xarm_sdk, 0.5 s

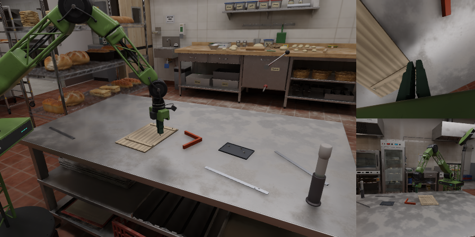R 903 72 73, 1 -4 -100, 60 -80 3, 5. Base. Camera 972 -1020 601, 2 93 -38, 100 -3 -3
arm.set_servo_cartesian([903.4, 71.9, 72.6, 178.1, 1.0, 37.0])
arm.set_gripper_position(43)
base.move(0.0, 0.0, 0.0)

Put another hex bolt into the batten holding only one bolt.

arm.set_servo_cartesian([843.6, 78.8, 52.9, 180.1, 9.3, 40.1])
arm.set_gripper_position(35)
